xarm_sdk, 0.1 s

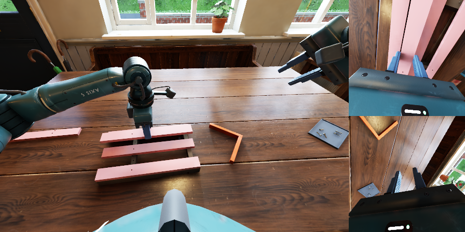R 450 -298 276, 63 12 -76, 56 61 56, 32. L 432 91 80, 0 0 -100, -99 -14 -1, 34. Base. Head 0 42. Camera 113 0 435, 74 0 -67, 0 -100 0
right.set_servo_cartesian([450.2, -297.6, 276.4, 143.8, 18.6, 124.0])
right.set_gripper_position(244)
left.set_servo_cartesian([431.8, 91.0, 80.4, -179.7, 0.2, -82.1])
left.set_gripper_position(264)
base.move(0.0, 0.0, 0.0)
head.move(0.0, 42.0)

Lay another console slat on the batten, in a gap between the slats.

right.set_servo_cartesian([449.9, -297.3, 276.8, 143.8, 18.6, 124.0])
left.set_servo_cartesian([432.1, 90.6, 64.4, -179.7, 0.1, -82.1])
left.set_gripper_position(193)
head.move(0.0, 42.1)
